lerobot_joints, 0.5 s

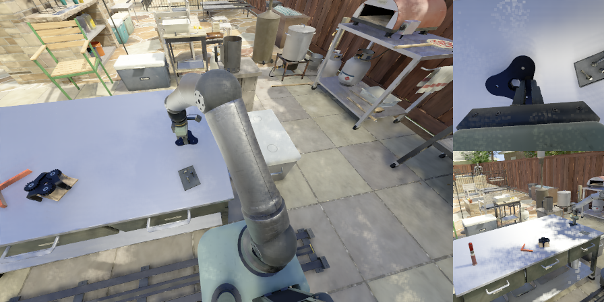R joints -17 38 7 89 -6 53 -57, 574 214 62, 0 -1 -100, -99 10 0, 11. Torso joints 406. Base. Head -13 52. Camera 6 132 651, 60 -14 -79, -23 -97 0
{"j1.pos": -16.9, "j2.pos": 38.4, "j3.pos": 7.4, "j4.pos": 88.6, "j5.pos": -6.4, "j6.pos": 53.3, "j7.pos": -57.4, "grip.pos": 10, "t1.pos": 406.4, "forward.pos": 0.0, "left.pos": 0.0, "turn_left.pos": 0.0, "pan.pos": -13.4, "tilt.pos": 51.7}

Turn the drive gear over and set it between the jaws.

{"j1.pos": -25.4, "j2.pos": 36.5, "j3.pos": 7.1, "j4.pos": 88.5, "j5.pos": -5.7, "j6.pos": 55.0, "j7.pos": -44.5, "grip.pos": 0, "t1.pos": 406.6, "forward.pos": 0.0, "left.pos": 0.0, "turn_left.pos": 0.0, "pan.pos": -13.4, "tilt.pos": 51.7}
